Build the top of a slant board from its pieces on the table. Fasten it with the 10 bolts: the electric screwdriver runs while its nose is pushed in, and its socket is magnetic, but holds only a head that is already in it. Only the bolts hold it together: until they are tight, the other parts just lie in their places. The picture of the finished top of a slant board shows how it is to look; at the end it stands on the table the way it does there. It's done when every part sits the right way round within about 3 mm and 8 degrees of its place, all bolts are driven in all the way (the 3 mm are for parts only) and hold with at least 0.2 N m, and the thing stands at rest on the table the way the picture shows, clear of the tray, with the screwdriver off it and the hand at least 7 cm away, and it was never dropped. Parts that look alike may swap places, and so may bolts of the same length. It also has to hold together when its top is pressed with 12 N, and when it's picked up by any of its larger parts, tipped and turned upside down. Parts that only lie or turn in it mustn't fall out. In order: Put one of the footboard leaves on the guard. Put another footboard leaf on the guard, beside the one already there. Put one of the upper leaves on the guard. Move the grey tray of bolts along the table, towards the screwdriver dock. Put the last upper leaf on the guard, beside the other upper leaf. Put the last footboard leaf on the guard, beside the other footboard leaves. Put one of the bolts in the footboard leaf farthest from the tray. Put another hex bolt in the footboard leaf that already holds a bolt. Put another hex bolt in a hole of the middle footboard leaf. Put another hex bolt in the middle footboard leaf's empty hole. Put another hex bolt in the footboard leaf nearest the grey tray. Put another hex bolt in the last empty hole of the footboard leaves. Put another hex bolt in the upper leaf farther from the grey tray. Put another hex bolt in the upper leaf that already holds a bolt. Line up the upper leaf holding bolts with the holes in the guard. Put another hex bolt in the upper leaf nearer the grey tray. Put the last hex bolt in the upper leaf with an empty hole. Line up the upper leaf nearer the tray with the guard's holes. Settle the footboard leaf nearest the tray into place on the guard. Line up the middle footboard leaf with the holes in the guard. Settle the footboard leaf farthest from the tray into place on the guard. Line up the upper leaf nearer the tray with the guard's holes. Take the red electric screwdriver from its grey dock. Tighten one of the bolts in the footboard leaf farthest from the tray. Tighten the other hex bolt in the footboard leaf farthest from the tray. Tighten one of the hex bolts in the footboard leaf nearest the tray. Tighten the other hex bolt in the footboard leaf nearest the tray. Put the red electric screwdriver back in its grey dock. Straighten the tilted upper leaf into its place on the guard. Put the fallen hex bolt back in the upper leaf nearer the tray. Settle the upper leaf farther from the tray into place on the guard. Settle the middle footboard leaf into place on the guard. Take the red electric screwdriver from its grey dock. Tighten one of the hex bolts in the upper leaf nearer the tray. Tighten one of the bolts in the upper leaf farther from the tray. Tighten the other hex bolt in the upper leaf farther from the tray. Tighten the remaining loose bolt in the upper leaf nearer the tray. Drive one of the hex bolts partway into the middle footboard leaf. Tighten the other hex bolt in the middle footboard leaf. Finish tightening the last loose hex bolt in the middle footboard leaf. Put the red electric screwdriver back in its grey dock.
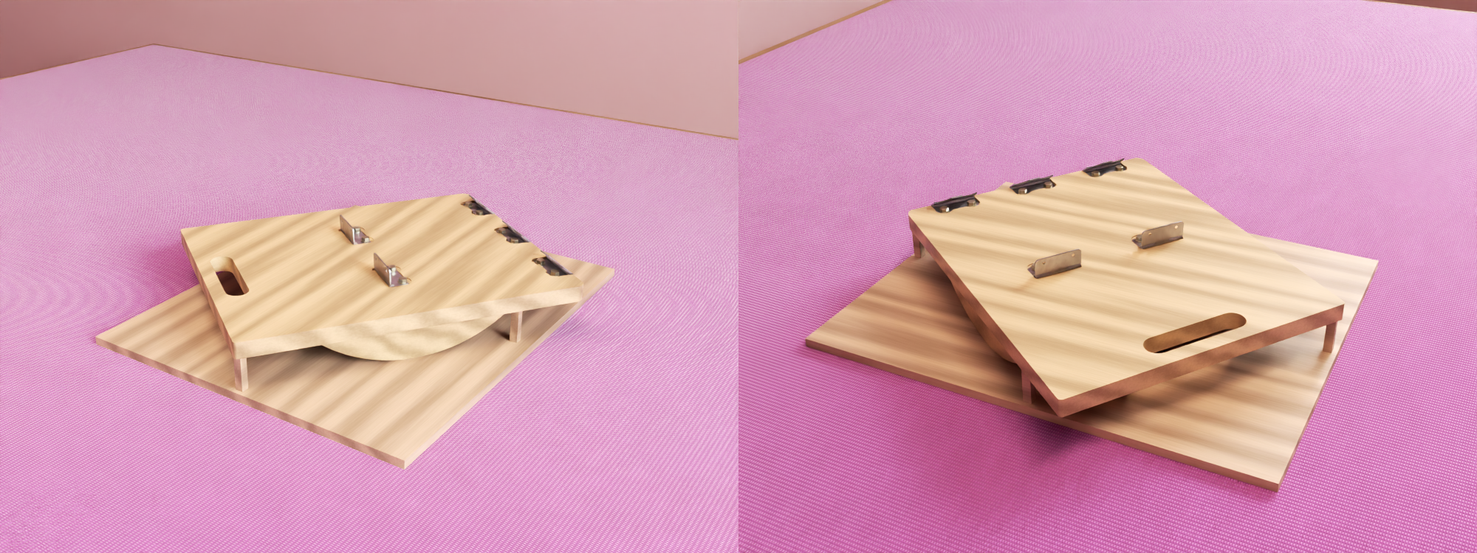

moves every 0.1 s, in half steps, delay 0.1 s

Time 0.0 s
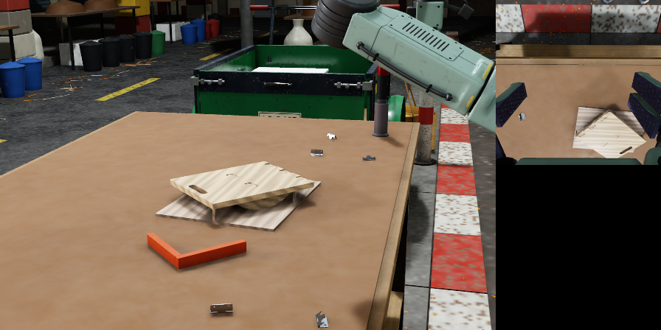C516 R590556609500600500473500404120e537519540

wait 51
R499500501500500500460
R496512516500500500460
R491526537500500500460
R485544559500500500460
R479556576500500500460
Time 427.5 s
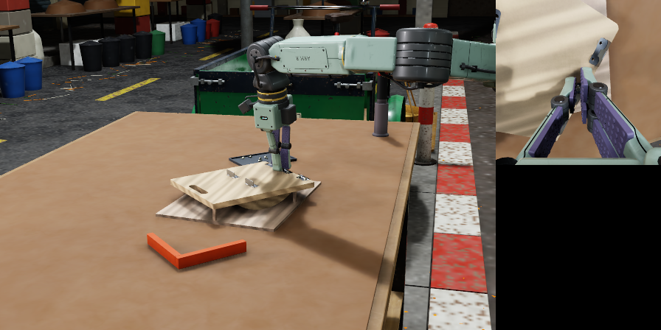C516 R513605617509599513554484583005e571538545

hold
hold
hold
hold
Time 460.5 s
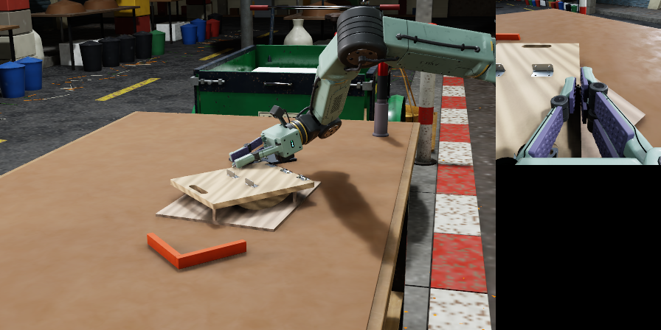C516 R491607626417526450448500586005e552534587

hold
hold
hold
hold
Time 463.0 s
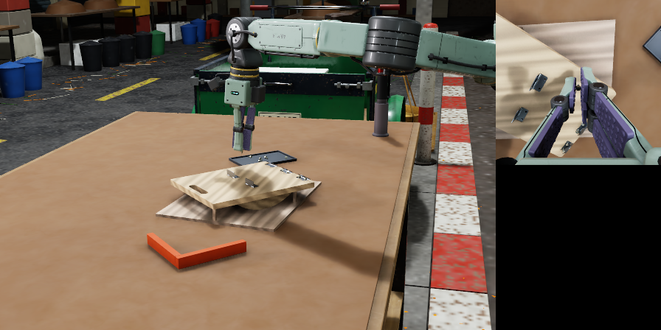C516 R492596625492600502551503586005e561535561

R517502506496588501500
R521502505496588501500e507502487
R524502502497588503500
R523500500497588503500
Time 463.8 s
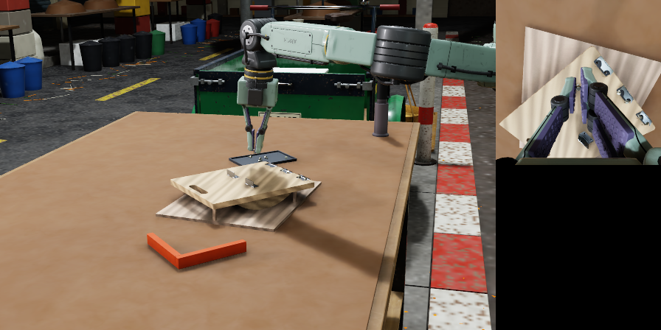C516 R500596626494600506597508476005e564538555

R518502499500586503500
R518504499500588503500
R517502497501588504500
R517502497503588503500
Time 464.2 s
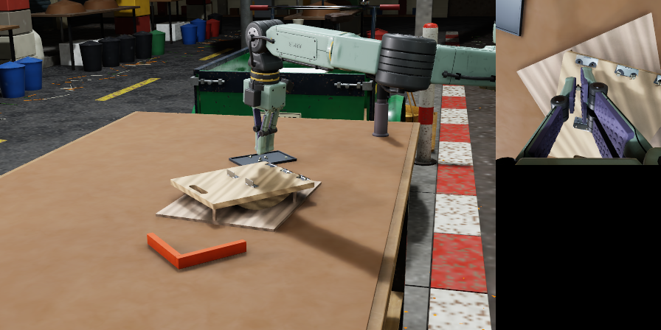C516 R504597625496599509563510423005e566541551

R516502496503588503500
R516502496503588503500
R514502495503582503500
R513500496504574501500
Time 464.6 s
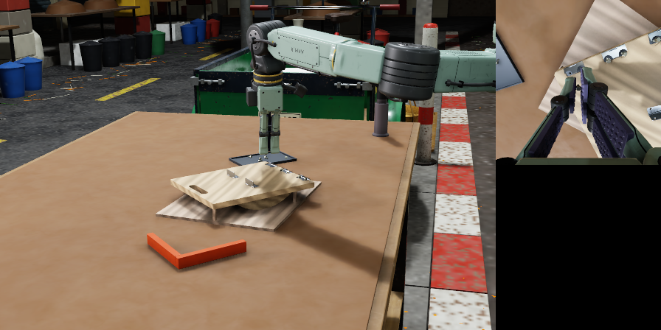C516 R508597624501599513505513401005e567545549

R510500496503566500500
R507504499503556500500
R507510499501548501500
R504514499501538501500
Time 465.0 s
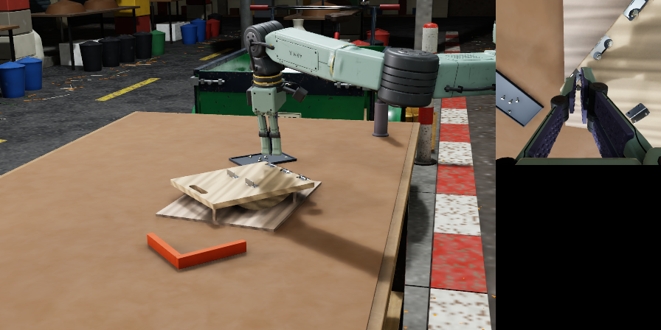C516 R510598624506599514461515409005e567548549

R501518499500526500500
R500522500500512500500
R500522500500504500500
hold
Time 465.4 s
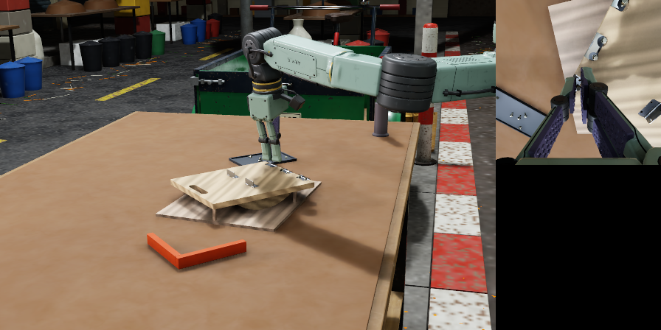C516 R510602624508599513447515417005e566550550

hold
hold
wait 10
R500500500500502500500
R501502501
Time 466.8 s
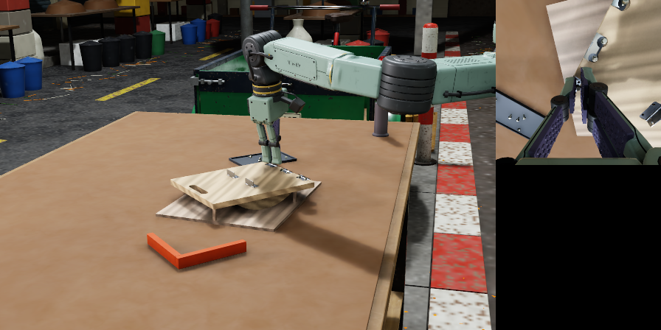C516 R510603623508599513447515417005e566551550

R503506503
R503510503
R500508500
R500506500
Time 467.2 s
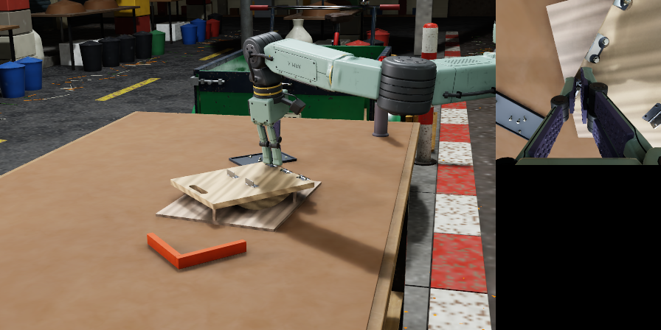C516 R510604624508599513446515417005e566552550

R500504497
hold
R500502497
hold
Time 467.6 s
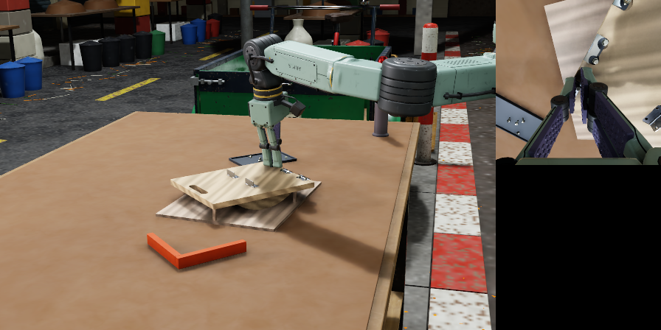C516 R510605623508599513446515417005e566552549

R499502501
hold
R500500500
R499500499
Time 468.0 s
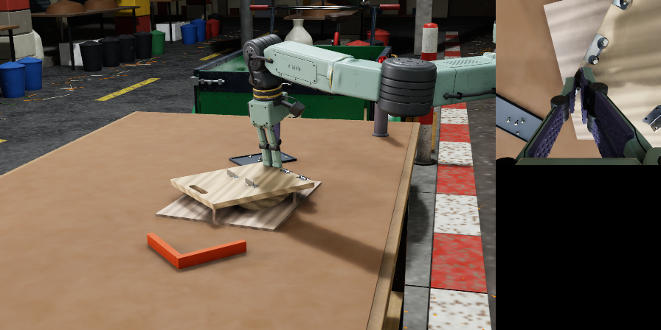C516 R510605624508599513446515417005e566552549

R497502500
hold
R499502499
hold
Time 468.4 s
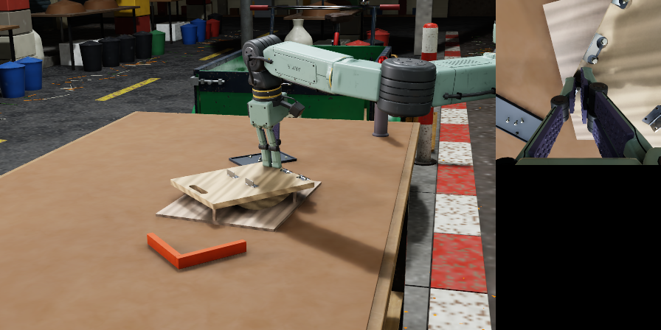C516 R510605623508599513446515417005e566552550

hold
hold
hold
R500502500
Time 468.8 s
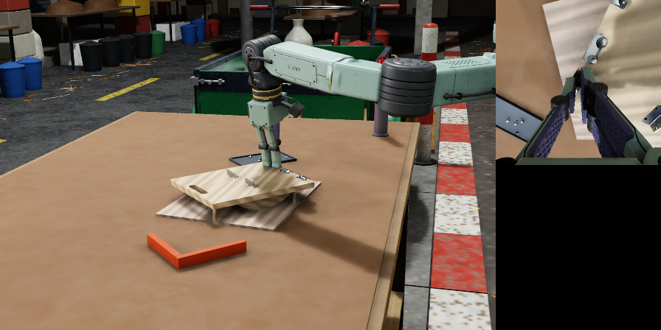C516 R510605623508599513446515417005e566552550

R503502497
hold
R503502500
R501502501
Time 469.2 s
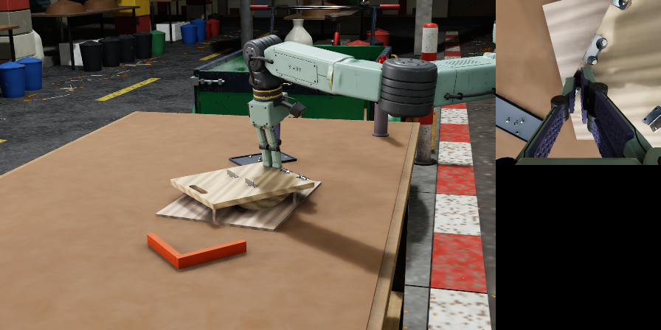C516 R510605623508599513446515417005e566552549

R501502504
R500502503
R499502501
hold
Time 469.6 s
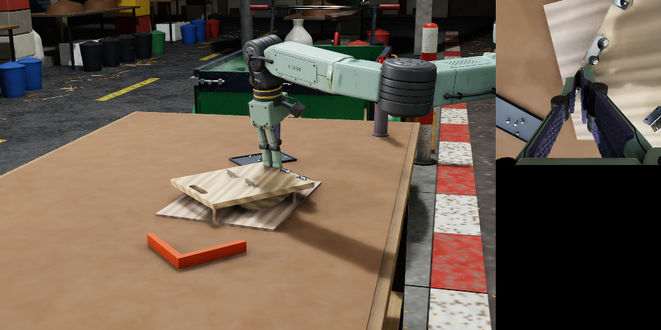C516 R510605624508599513446515417005e566552549

R499502499
R499502496
hold
hold
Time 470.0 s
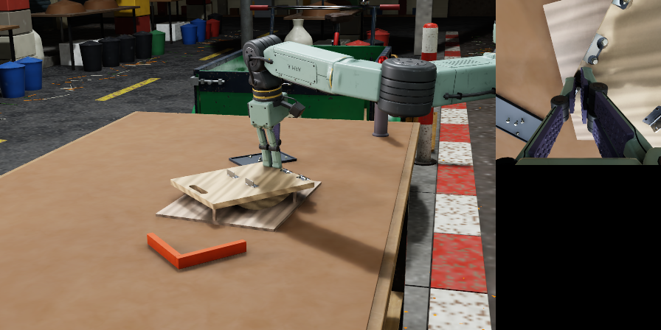C516 R510605623508599513446515417005e566552549

hold
hold
hold
hold
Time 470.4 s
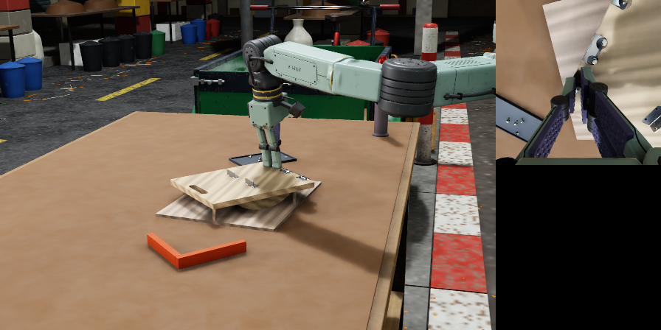C516 R510605623508599513446516417005e566552549

hold
hold
hold
hold
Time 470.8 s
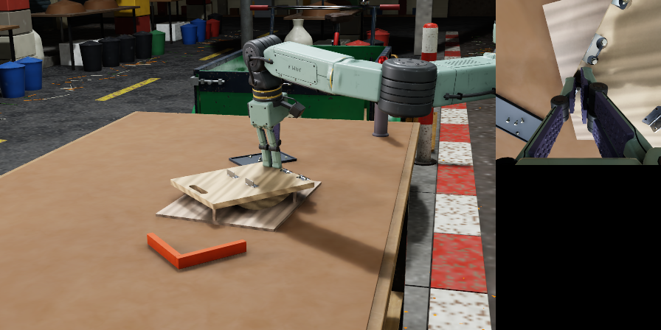C516 R510605623508599513446516417005e566553549

hold
R499500499
hold
R499500499500500500514
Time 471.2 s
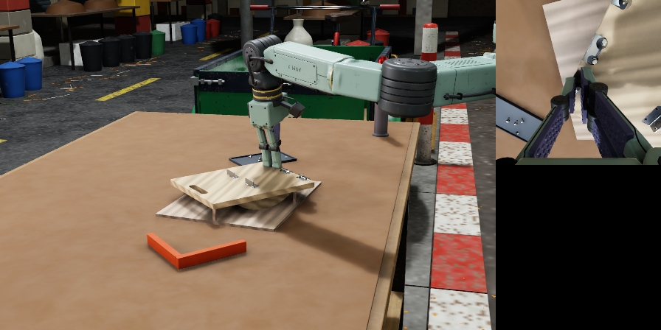C516 R510605623508599513446516417005e566552549

R499500499500500500503
R500500500
R501500501
hold
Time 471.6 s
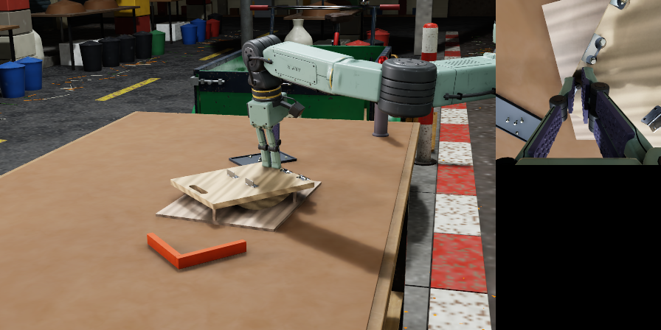C516 R510605623509599513446516417008e566552549

R500498500
R499494499
R499490499
R499486501500500500522
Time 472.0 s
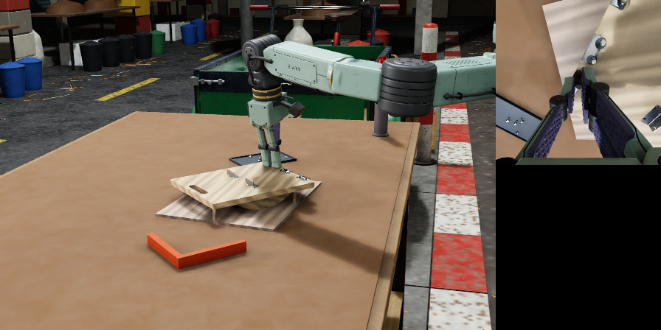C516 R510605623508599513446515417008e566552549

R500486503
R501484501500500500540
R500486500500500500540
R500490500500500500535
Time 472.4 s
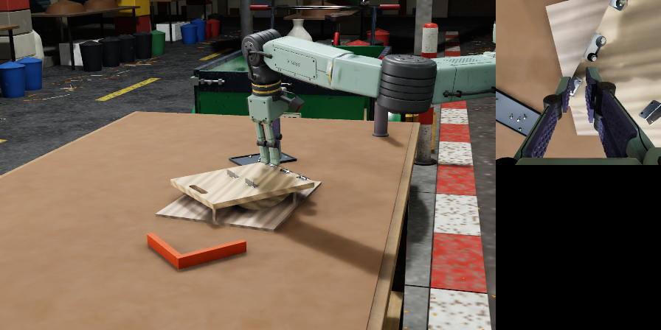C516 R510602623508599513446515417023e566551550

R501494501
R503494500
hold
hold
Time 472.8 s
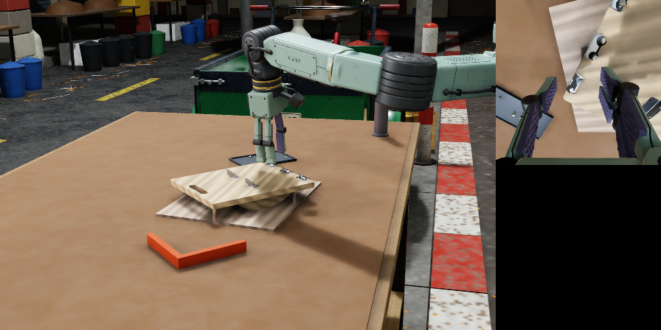C516 R510600623508599513446515417059e566550550

hold
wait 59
R500498503500498500464
R500490508500490500500
R500478517499480501500
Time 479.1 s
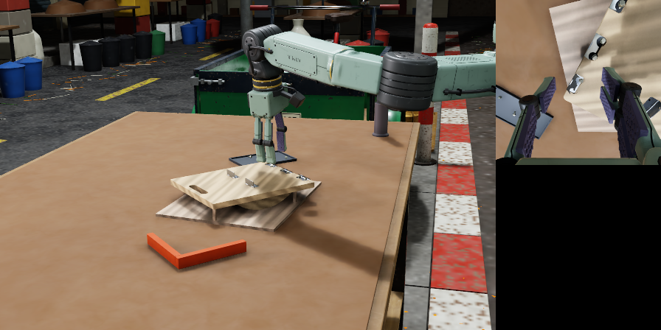C516 R510599623508599513447515417056e566550550

R501480535496460501500
R501490552496442501500
R501498561496430501500
R499498559496426501500
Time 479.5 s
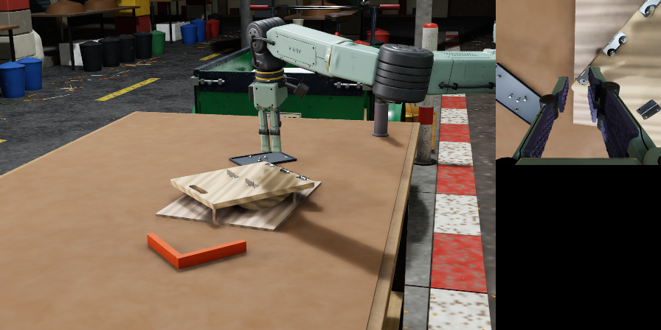C516 R510596630504599513470513405022e564546553

R499498559496426501500
R499498559497426500500
R498500558496428499500
R498500561496426499500
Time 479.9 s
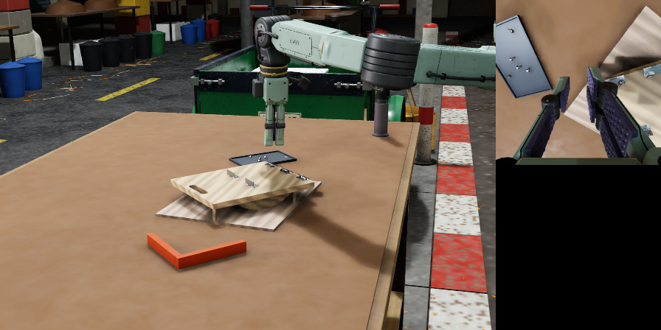C516 R510596643497599510522510403022e560542561

R496500562496426499500
R494500559497428497500
R494498559497426497500
R495500558497428497500
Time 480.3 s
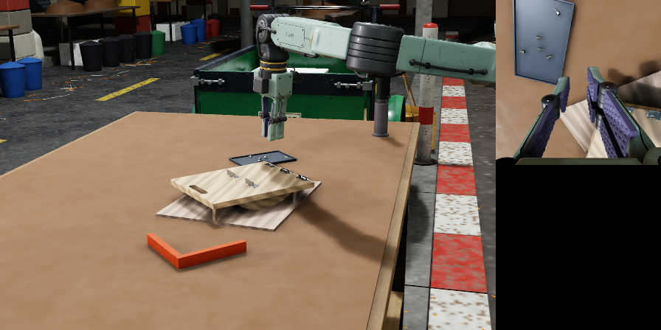C516 R509596656495600504569506428022e555538573

R495500558499428496500
R492500555500428497500
R492500555500428497500
R494502554500430497500
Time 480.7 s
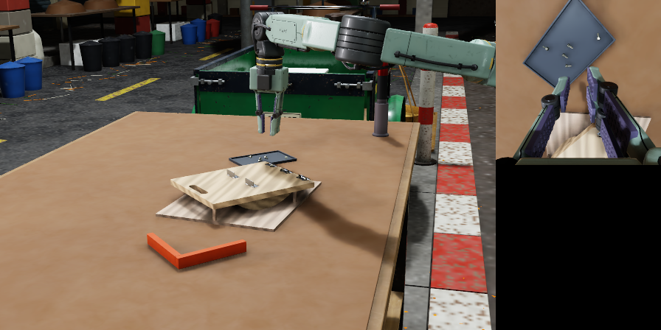C516 R508596668497600501596503472022e552536587

R494516548500438497500
R494532540500448497500
R495550524501466499500
R500558508500484500500
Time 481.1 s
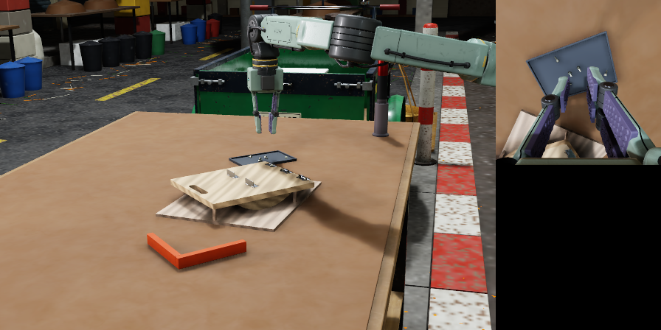C516 R507599678500600499598500517022e550537599

R503556500
R501544499
R501526499
R501510499
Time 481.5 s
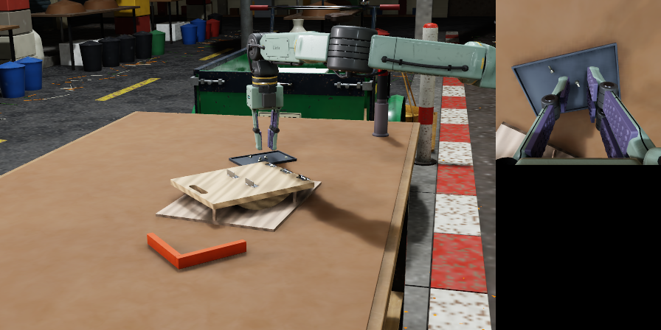C516 R507610679500600499597500524022e549542600

hold
hold
hold
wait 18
R499502499500504500490
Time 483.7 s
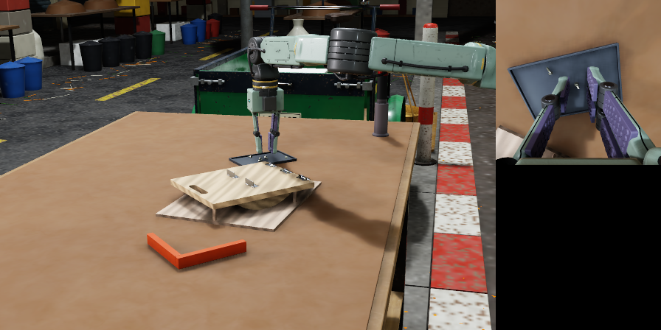C516 R507612679500600499597500524022e549543599

R499504499500512500500
R499510499500514500500
R500516500500510500500
R500516500
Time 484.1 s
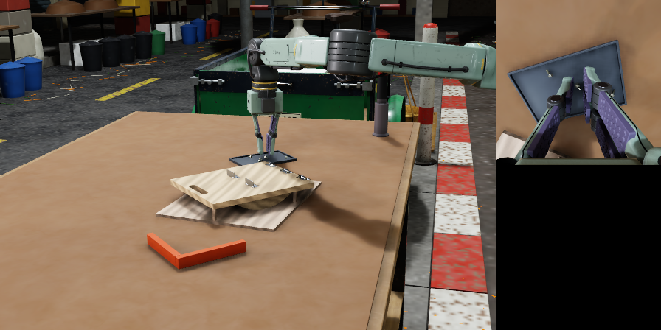C516 R507613678500600499599500517012e549543599

R500512500
R500506500
hold
R500500500500500500494
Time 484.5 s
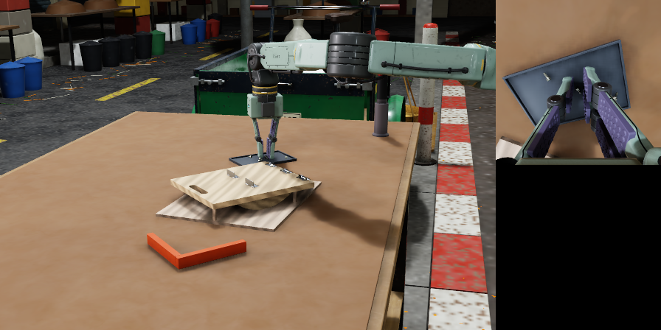C516 R507615678500600499599500516012e549545599

hold
hold
hold
hold
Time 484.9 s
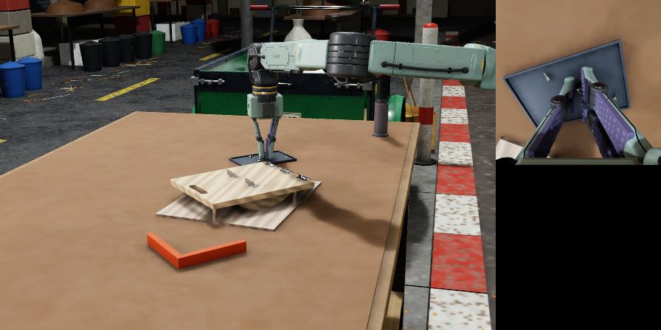C516 R507615678500600499599500516007e549545599

R500500500500500500497
hold
hold
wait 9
R500492500
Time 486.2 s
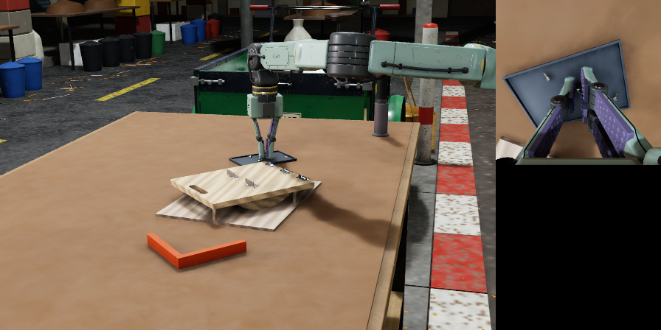C516 R507615678500600499599500516006e549545599

R497474497
R496452490500502500500
R493434479500506500500
R491432465500516500500
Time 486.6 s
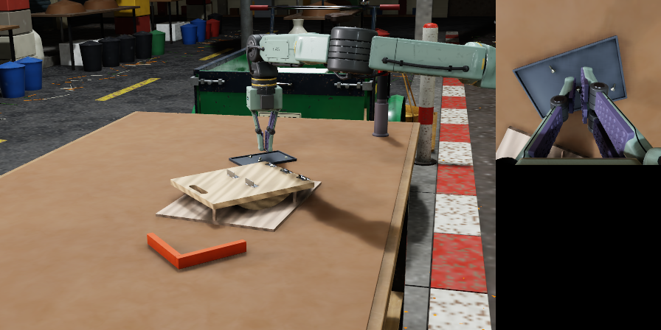C516 R506608677500600499599500515006e549542598

R484452446501532499500
R478474432501544499500
R475490426500550500500
R475496426500552500500
